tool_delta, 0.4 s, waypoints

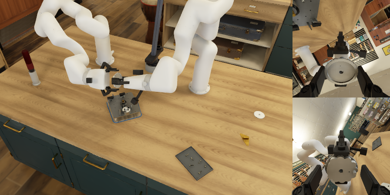R -148 762 955, 87 -26 -42, -2 84 -55, 86. L -123 754 941, -87 25 41, -48 -48 -73, 72. Camera 1739, 0 68 74, 100 0 0

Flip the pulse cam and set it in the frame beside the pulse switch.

R506501465496498499499 L502497482504506502491
